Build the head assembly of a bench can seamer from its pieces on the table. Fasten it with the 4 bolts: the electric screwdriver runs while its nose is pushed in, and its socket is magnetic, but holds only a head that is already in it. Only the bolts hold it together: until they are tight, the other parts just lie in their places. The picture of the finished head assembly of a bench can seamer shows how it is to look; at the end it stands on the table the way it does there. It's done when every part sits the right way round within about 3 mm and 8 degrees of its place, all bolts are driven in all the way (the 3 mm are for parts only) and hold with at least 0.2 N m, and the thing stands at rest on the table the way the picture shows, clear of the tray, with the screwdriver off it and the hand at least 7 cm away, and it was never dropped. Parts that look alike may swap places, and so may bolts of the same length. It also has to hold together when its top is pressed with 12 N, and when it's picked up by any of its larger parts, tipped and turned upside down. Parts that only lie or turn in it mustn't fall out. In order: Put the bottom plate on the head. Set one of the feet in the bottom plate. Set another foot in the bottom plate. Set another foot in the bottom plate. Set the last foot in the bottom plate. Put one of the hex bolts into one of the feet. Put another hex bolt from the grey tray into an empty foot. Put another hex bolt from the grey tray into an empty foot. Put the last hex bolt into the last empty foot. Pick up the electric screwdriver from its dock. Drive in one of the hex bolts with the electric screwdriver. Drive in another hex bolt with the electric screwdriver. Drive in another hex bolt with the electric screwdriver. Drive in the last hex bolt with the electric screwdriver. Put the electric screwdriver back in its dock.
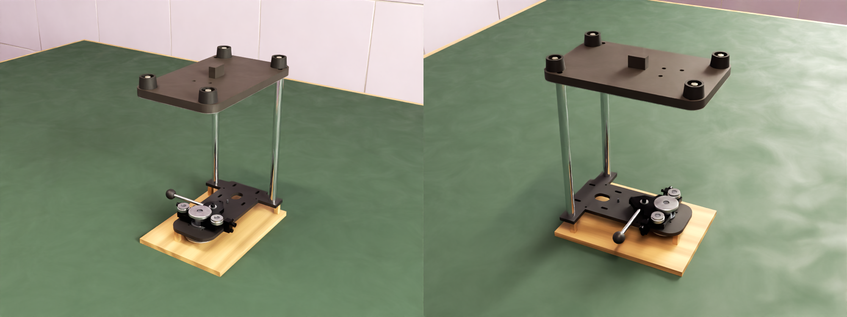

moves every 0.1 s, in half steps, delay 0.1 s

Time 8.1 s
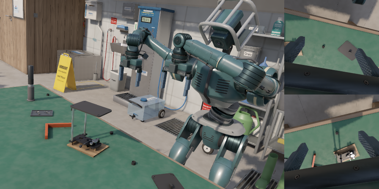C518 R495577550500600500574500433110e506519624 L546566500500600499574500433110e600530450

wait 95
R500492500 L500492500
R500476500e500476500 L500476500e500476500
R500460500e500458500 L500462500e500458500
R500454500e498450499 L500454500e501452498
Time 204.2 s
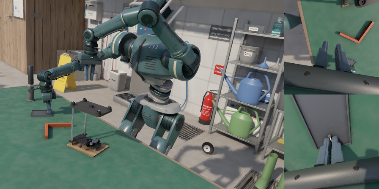C518 R387641570513599504468500595005e415577633 L446576537499600500415499447016e508489509

hold
hold
hold
hold
R501504498500500500508
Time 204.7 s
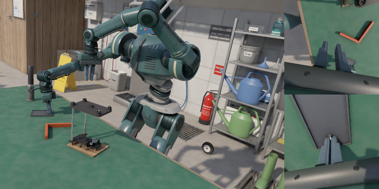C518 R387641570513599505468500595002e415577633 L446576537499600500415499447016e508489509

hold
hold
R502504501
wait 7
R502498501501498498500
R500478500501490498500
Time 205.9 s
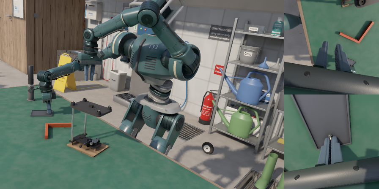C518 R387641570513599505468500595003e415577633 L446576537499600500415499447016e508489509

R501458498500480500500
R510448495499464504500
R520450492499450504500
R525458489496442505500
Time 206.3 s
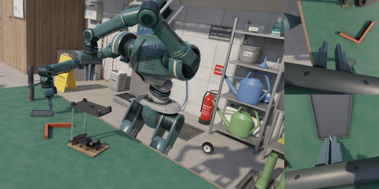C518 R389633569511599507449500586003e414574634 L446576537499600500415499447016e508489509

R528466486494440504500
R530474484495440503500
R531474483495442503500
R533474481494442504500
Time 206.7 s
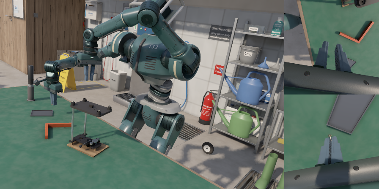C518 R395626566504600507417500555003e413570635 L446576537499600500415499447016e508489509

R535476482492442504500
R533476481491442501500
R534474479489442501500
R538472479483442501500
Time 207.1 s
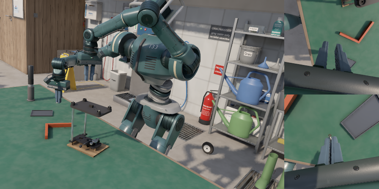C518 R403620562500600501401500514003e412568636 L446576537499600500415499447016e508489509

R541472476477444499500
R545472472472450495500
R547470471467454492500
R552468470460458487500
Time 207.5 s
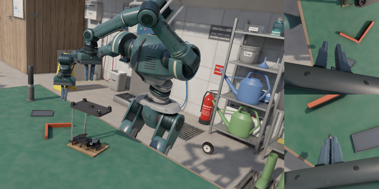C518 R412614557504599484403500474003e412566640 L446576537499600500415499447016e508489509

R555466467455464483500
R555464467452474478500
R554464469450482473500
R552464470448488471500
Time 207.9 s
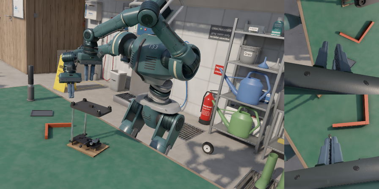C518 R424606550524586456413499452003e414561648 L446576537499600500415499447016e508489509

R549462472447492470500
R547460473447496468500e521490532
R544460474449498469500
R542460474449498469500
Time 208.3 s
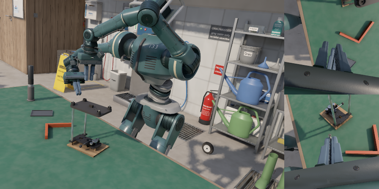C518 R435597544544556429415500447003e418556657 L446575537499600500415499447016e508489509

R540460475449498469500
R536462478454500473500
R531466483463500478500
R524472483472498483500
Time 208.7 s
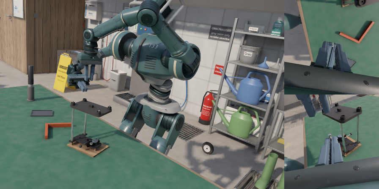C518 R443589539552518417415499447003e426568659 L446576537499600500415499447016e508489509

R519478485481498488500
R515482486488500492500
R511486487493500496500
R507488490494500498500
